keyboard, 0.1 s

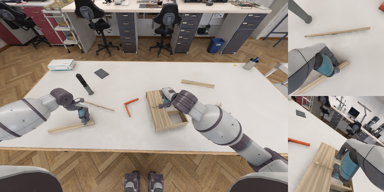R 141 563 364, -3 99 11, -7 -11 99, 10, tips 24 37 133, 26 80 135, 9 54 93. L -430 683 262, 13 76 -64, 14 -66 -74, 0, tips 22 -48 153, 29 -67 154, 6 -67 155. Base. Camera 713, 0 81 59, 100 0 0

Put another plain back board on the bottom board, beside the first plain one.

R> a1 r1 i1 q1 L> r3
